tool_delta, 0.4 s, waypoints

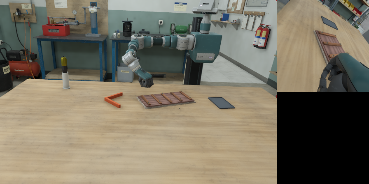R 73 495 1259, 7 100 1, 92 -6 -38, 0, tips 17 40 106, 19 53 108, 7 43 71, -10 41 63, -22 40 57. Base. Camera 527, 2 38 92, 100 -4 0

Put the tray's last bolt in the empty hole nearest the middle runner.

R505491529499512505500t500501499i500498500m500500500r501500499l501500499 B500499500
